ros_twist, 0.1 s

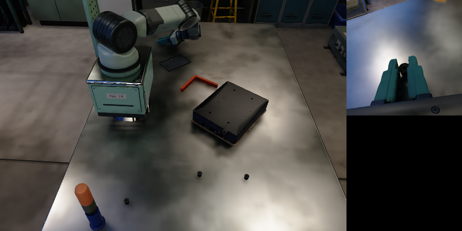R 83 555 18, -88 24 -41, 26 97 0, 16. Camera 266 -872 831, -5 70 -71, 100 7 -1

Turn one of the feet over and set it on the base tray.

twist: {linear: {x: -0.006, y: -0.001, z: 0.013}, angular: {x: -0.11, y: -0.36, z: 0.00}}
gripper: {position: 0.013}
